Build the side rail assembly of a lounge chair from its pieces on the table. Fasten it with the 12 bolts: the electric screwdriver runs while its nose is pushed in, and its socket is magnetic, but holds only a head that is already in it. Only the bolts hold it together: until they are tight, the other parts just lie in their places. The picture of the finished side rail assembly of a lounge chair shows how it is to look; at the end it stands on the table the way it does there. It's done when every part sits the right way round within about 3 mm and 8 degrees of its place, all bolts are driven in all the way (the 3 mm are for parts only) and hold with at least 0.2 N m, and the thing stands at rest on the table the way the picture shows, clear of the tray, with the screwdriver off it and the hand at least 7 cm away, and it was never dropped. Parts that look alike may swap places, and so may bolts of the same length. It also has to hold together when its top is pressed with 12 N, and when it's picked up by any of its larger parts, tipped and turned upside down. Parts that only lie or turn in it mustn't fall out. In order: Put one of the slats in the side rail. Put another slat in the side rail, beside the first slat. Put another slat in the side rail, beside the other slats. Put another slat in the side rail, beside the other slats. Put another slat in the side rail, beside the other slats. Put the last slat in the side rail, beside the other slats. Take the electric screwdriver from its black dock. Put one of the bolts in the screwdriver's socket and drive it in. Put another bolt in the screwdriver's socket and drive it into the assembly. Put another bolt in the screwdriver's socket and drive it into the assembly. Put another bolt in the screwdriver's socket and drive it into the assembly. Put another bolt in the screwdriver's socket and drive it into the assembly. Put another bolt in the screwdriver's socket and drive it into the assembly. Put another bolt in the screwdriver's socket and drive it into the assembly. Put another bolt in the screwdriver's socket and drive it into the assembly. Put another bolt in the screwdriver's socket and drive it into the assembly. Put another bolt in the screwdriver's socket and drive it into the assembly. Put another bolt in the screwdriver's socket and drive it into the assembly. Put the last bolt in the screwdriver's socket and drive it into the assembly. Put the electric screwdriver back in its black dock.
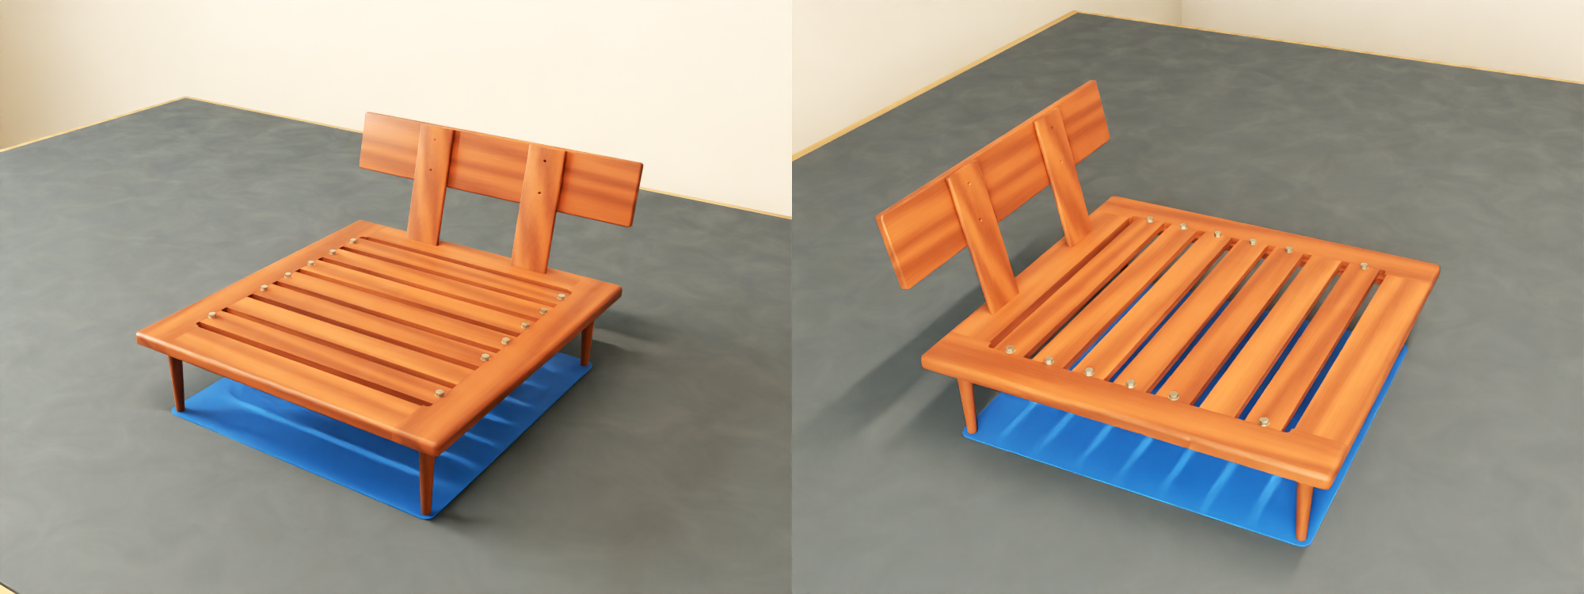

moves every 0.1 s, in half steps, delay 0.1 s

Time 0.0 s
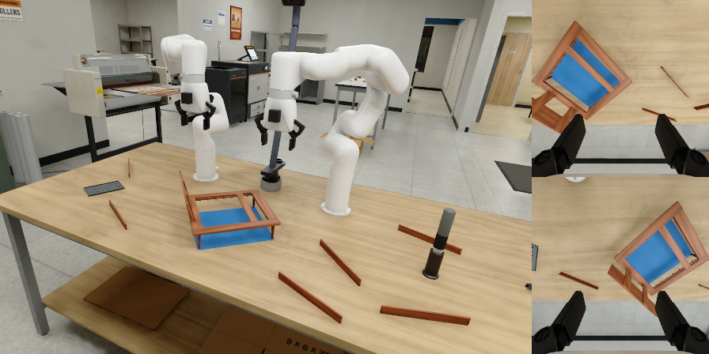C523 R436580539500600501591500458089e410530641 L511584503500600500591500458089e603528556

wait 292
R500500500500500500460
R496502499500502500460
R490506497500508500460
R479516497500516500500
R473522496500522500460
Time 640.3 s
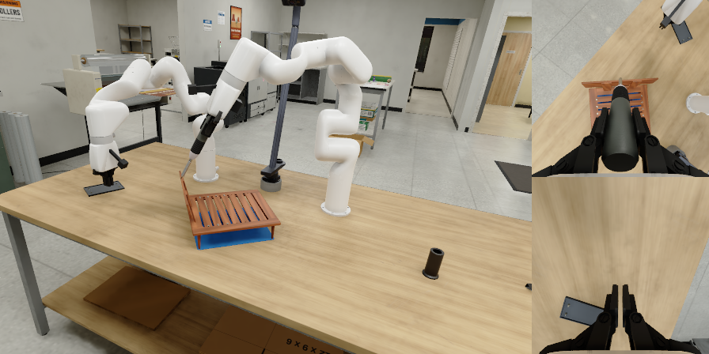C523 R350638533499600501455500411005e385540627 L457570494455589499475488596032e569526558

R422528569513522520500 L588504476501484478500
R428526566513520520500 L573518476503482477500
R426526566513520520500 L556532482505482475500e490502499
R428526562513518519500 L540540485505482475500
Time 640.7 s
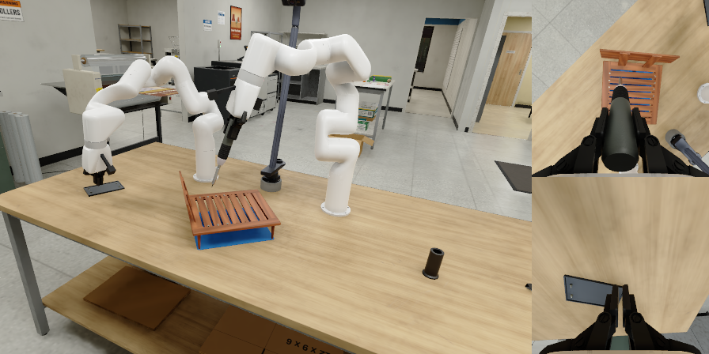C523 R333644549486598512441501419005e386539627 L475571489470595496462492592032e569526566

R437530557512516515500 L524552487505482475500
R450534549512514513500e482512488 L512562486505482477500
R460532536510510511500 L501562490506486481500
R471528522505506507500 L495556493504488485500
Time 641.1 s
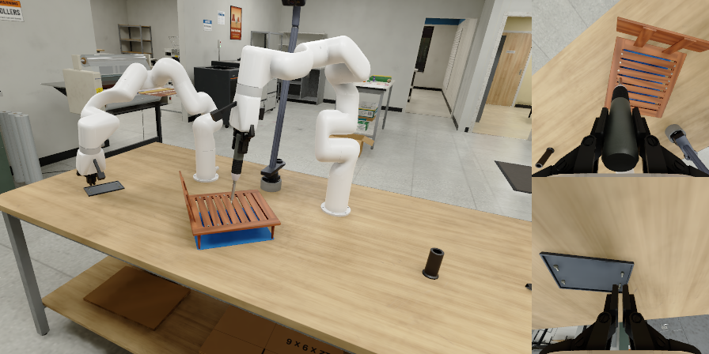C523 R319651561477595523431501428005e383541625 L481582486489599497448497586032e568526559

R484528514503504504500 L497548492503492490500
R494522503502502502500 L497536496503496494500
R498514498 L502526500
R498508502 L504516501500498498500
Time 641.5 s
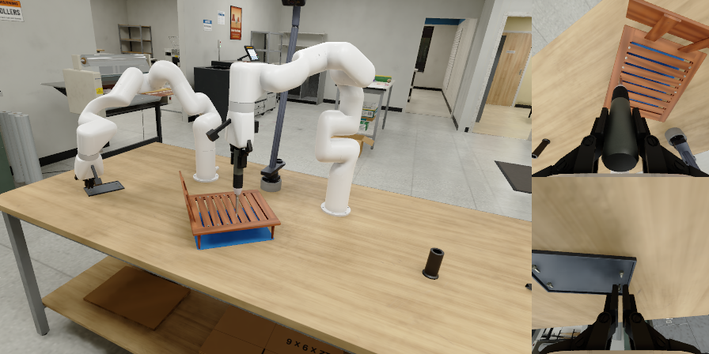C523 R315657565475593527429501430005e380544624 L480593485498600499443500582032e569526546

R500504500 L500508502
L500506500
R500500500
hold
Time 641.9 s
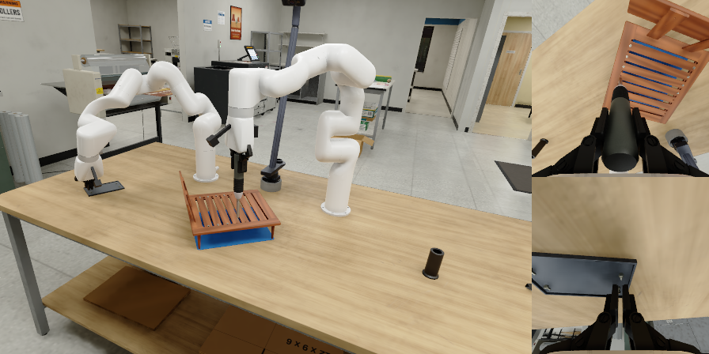C523 R314658565474593527428501430005e379545624 L481596485499600499442501582032e569526546

hold
hold
hold
hold
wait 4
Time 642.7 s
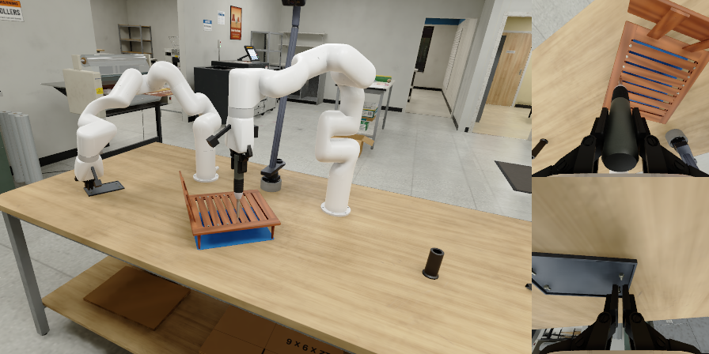C523 R314658565474593527429501430005e379545624 L481596485499600499442500582032e569526546

hold
hold
hold
hold
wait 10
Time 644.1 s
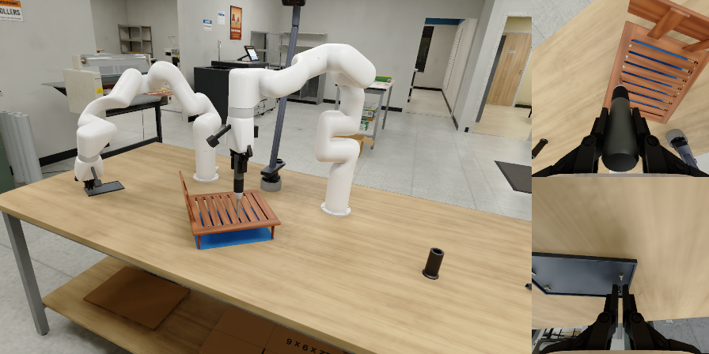C523 R314658565474593527429501430005e379545624 L481596485499600499442500582032e569526546

hold
hold
hold
hold
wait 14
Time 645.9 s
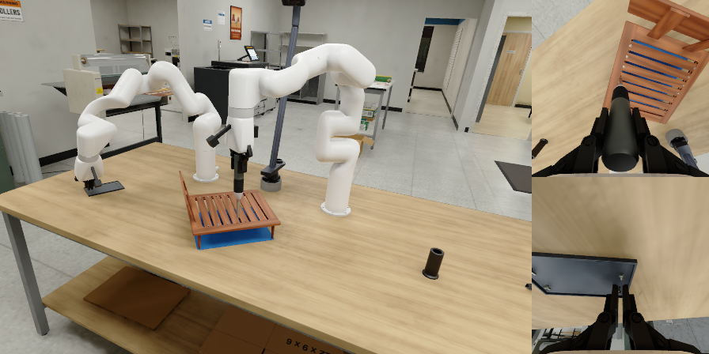C523 R314658565474593527429501430005e379545624 L481596485499600499442500582032e569526546

hold
hold
hold
hold
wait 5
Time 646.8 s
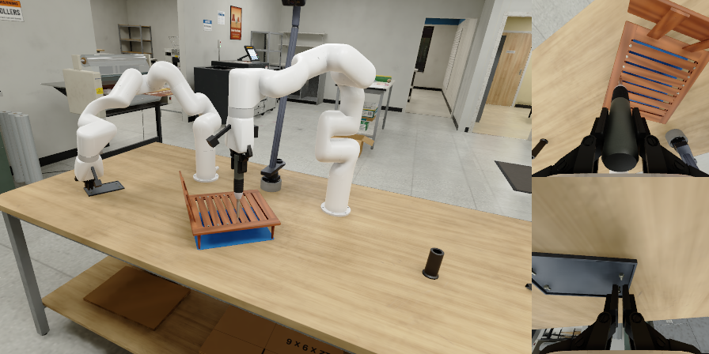C523 R314658565474593527429501430005e379545624 L481596485499600499442500582032e569526546

hold
hold
hold
hold
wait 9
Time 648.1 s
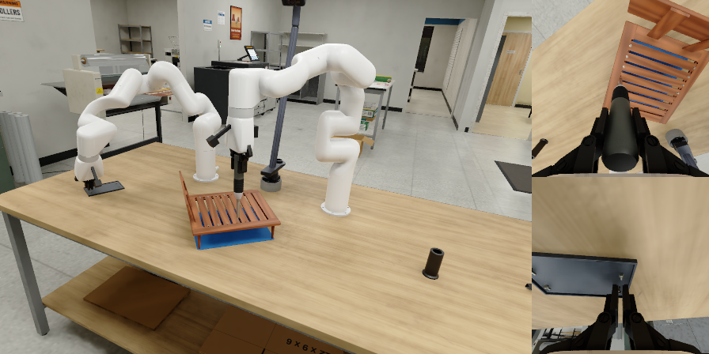C523 R314658565474593527429501430005e379545624 L481596485499600499442500582032e569526546

hold
hold
hold
hold
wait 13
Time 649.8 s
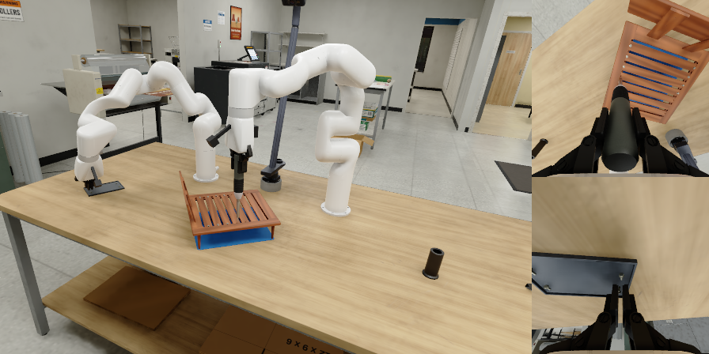C523 R314658565474593527429501430005e379545624 L481596485499600499442500582032e569526546

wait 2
R500502498 L500500500
R500506498 L498502500
R500508498 L496504499
R498506498 L496504499
R499504496 L496504501
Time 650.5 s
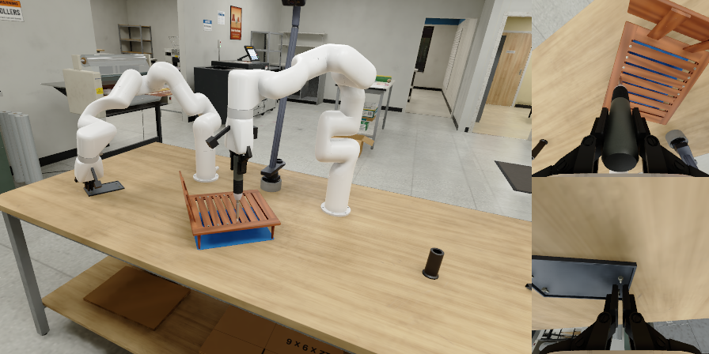C523 R314659565474593527429501430005e378546624 L480597485499600499442501582032e569526545

R500506500 L496504503
R500506500 L498504500
R502504500 L502502498
R504502497 L502502500
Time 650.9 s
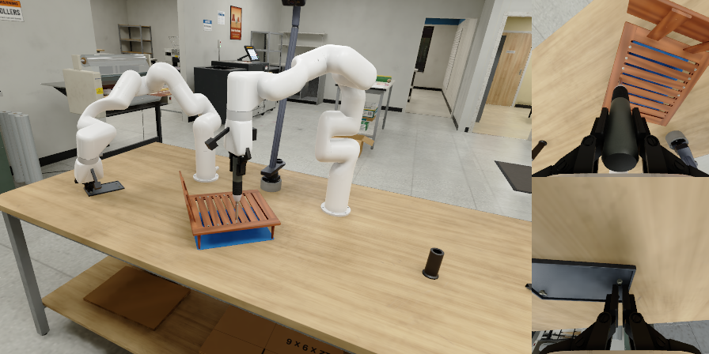C523 R314660564475593527428501430005e377546624 L480598485499600499442500582032e569526543

R506502499 L500502500
R506500501 L498502500
R504500503500498502504 L500502500
R505502507
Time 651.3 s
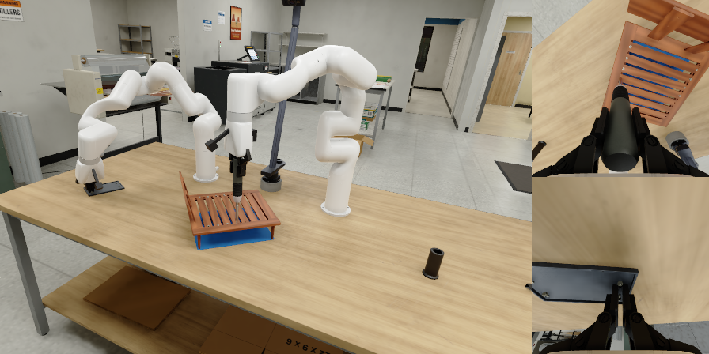C523 R315660564474593527429501430005e378546624 L480599485499600499442500582032e569526543

R507502507500500500500
R506498503
R504494499500498500500
R500490498500488500500
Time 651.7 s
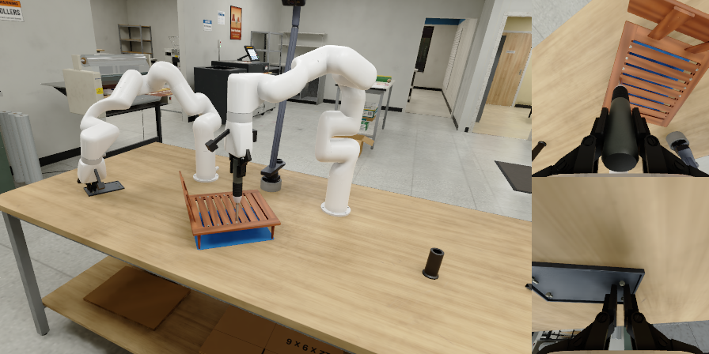C523 R317660565474593527429500429008e379545624 L480600485499600499442500582032e569526543

R496488499500476500500
R496490499500474500500e513488508
R496494501500478500500
R496496501500486500500
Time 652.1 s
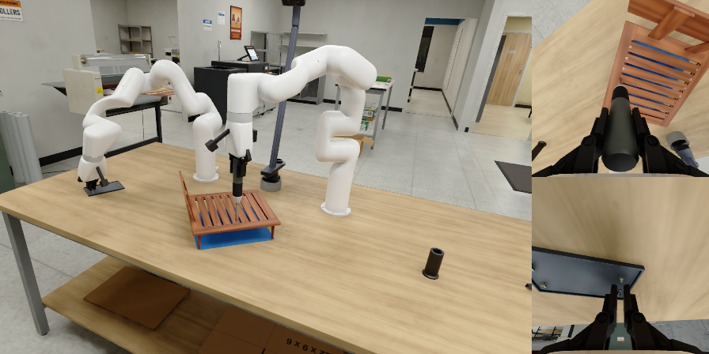C523 R316658565469593522441500419008e381543626 L480600485499600499442500582032e569526543

hold
hold
hold
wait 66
R498502500500502500500
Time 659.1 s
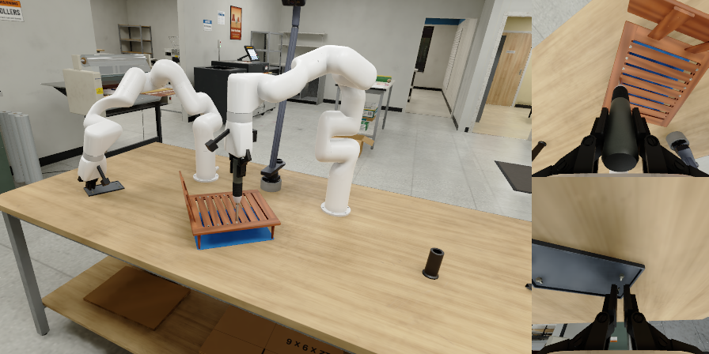C523 R316658565469593521445500417008e382543626 L480600485499600499442500582032e569526543

R498506500500506500500 L498500500
R498510500500506500500 L498502500
R498512500498506500500
R498510500 L500500500
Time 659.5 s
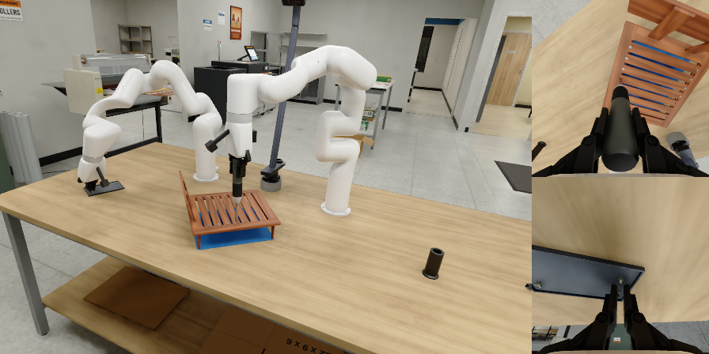C523 R315659565470593522442500419008e380544626 L480600485499600499442501582032e570526543

R500508500500502500500
R500504498 L500500498
L499500494
L501500496
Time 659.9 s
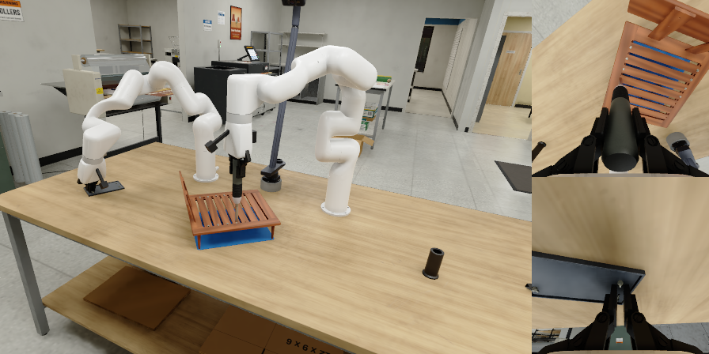C523 R315661565470593522441500420008e379545626 L480600484499600499442501582032e570526543

L504500499
L504500503
L503500506
L501498504
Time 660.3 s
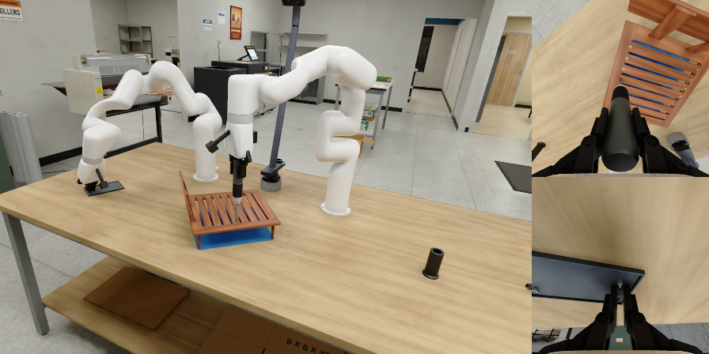C523 R315661565470593522441500420008e379545626 L480600485499600499442500582032e570526543

L497498504
L494500503
L494500501
L497498496
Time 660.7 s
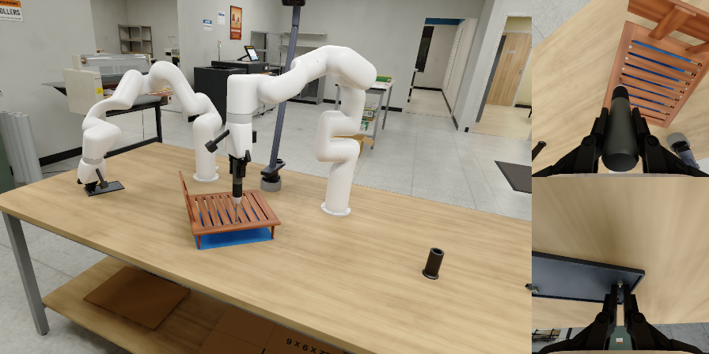C523 R315661565470593522441500420008e379545626 L480600485500600498442501582032e569526544

L499498494
hold
L502500498
L504500499
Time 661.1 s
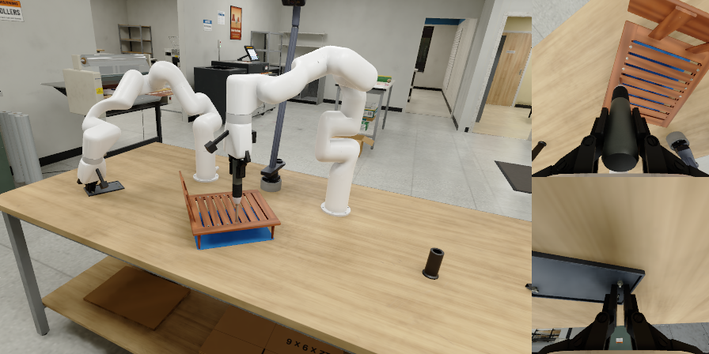C523 R315661565470593522441500420008e379545626 L480600484499600499442500582032e570526541

hold
L502500500
L498500500
hold
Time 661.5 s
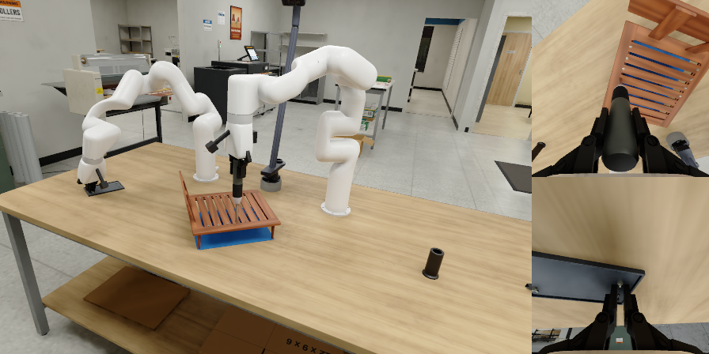C523 R315661565470593522441500420008e379545626 L480600484499600499442500582032e570526543

hold
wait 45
R500502500 L500502500
hold
L500506502
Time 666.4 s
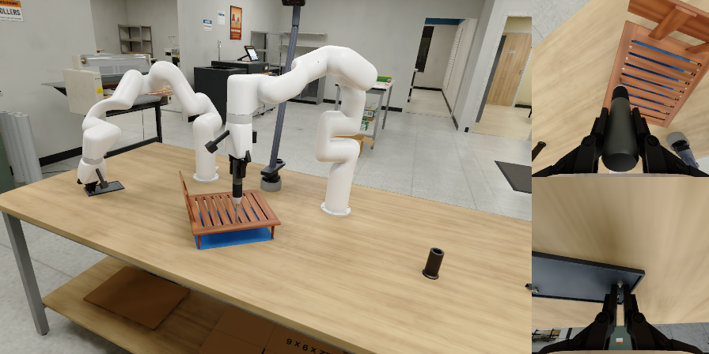C523 R315661565470593522441500420008e379545626 L480600484499600499442500582032e570526542

L500508500
R500504502 L500508500
L502510500
L502510500
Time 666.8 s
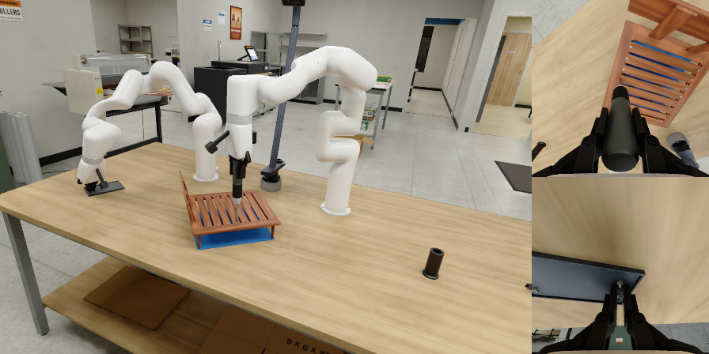C523 R315661565470593522441500420008e379545626 L480601485499600499442500582032e570526542

L502510500
hold
hold
hold
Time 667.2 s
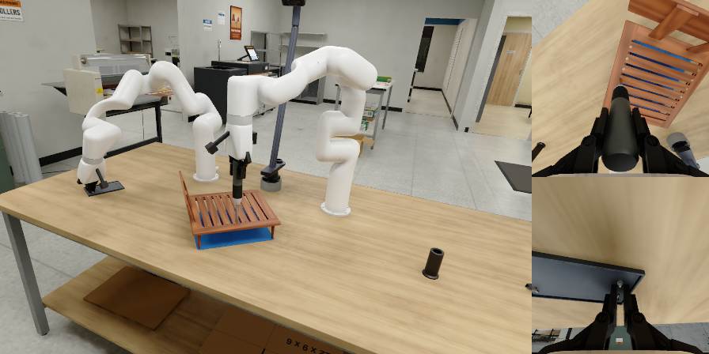C523 R315661565470593522441500420008e379545626 L480601484499600499442500582032e570526543

hold
hold
hold
L500508502
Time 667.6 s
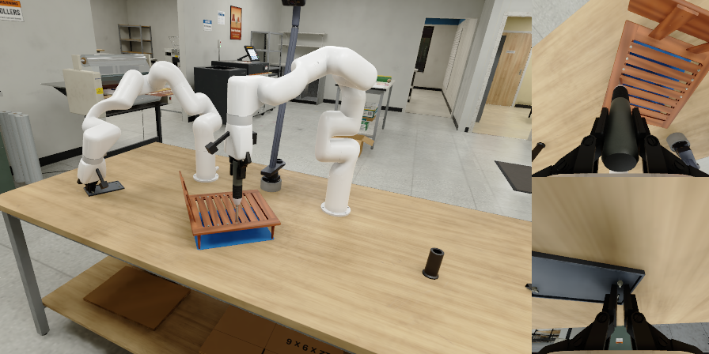C523 R315661565470593522441500420008e379545626 L480601485499600499442500582032e570526543

hold
hold
L502508500
hold
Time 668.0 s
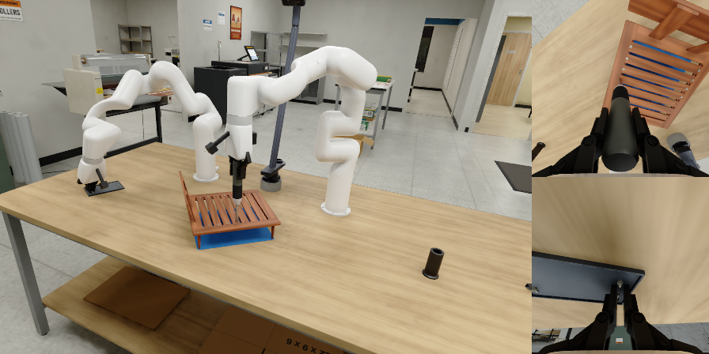C523 R315661565470593522441500420008e379545626 L480602485499600499442501582032e570526543

hold
L500508500
hold
L500508500
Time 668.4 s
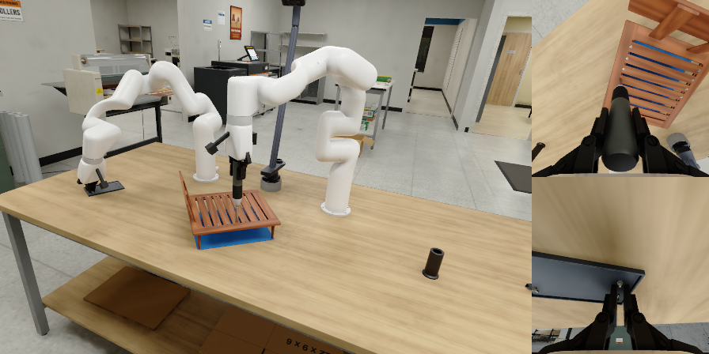C523 R315661565470593522441500420008e379545626 L480602485499600499442500582032e570526543

hold
hold
hold
L500508500
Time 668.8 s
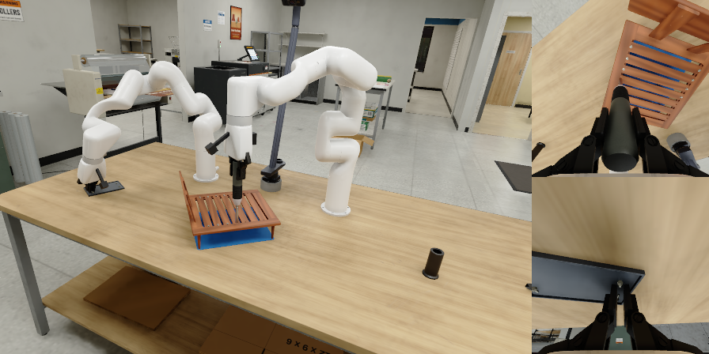C523 R315661565470593522441500420008e379545626 L480602485499600499442500582032e570526542

hold
hold
hold
L500508500
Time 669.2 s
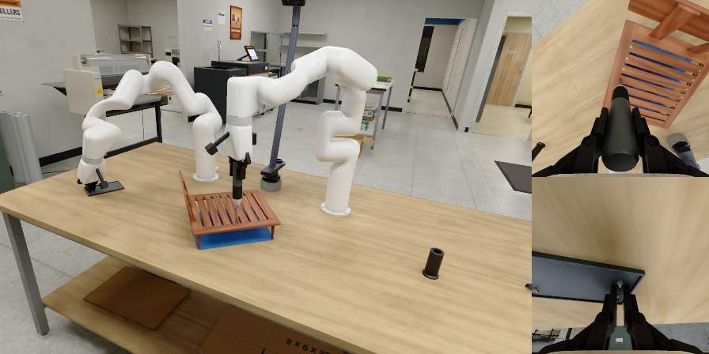C523 R315661565470593522441500420008e379545626 L480602485499600499442501582032e570526542

hold
hold
hold
hold
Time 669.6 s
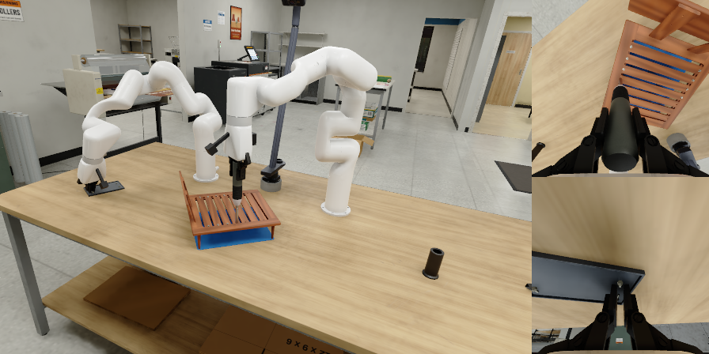C523 R315661565470593522441500420008e379545626 L480602485499600499442501582032e570526542

hold
L502508502
hold
hold
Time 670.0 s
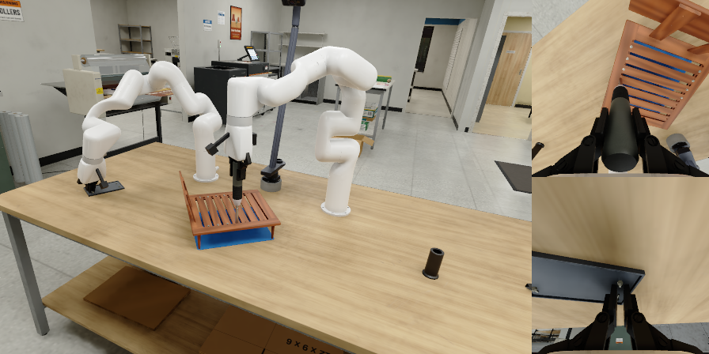C523 R315661565470593522441500420008e379545626 L480602485499600499441501581032e570526542

hold
hold
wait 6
L500508500
hold
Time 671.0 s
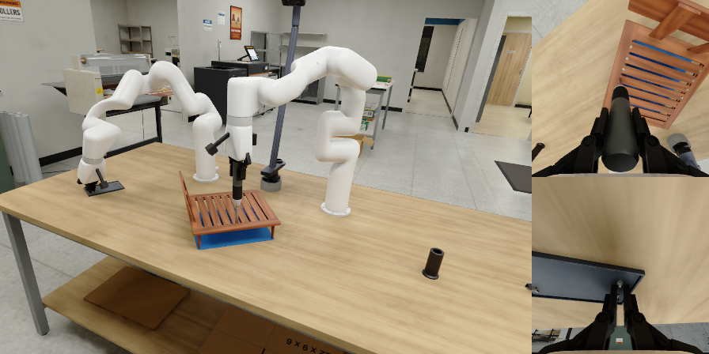C523 R315661565470593522441500420008e379545626 L480602485499600499442501582032e570526543

hold
hold
hold
hold
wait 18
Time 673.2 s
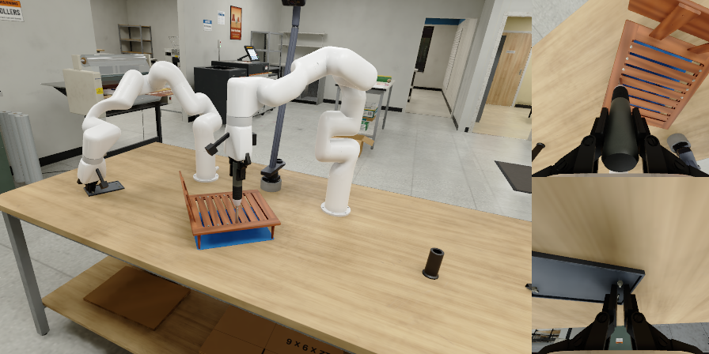C523 R315661565470593522441500420008e379545626 L480602485499600499442501582032e570526542

hold
hold
hold
hold
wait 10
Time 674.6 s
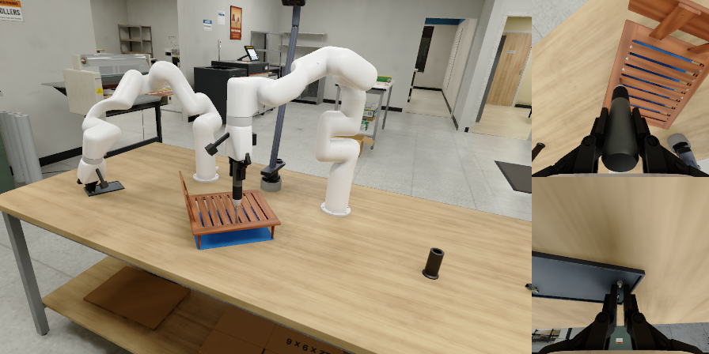C523 R315661565470593522441500420008e379545626 L480602485499600499442501582032e570526542

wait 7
R500504500500500500495
L500506500
L500502500
R500504500500500500494 L500498500
L502492500
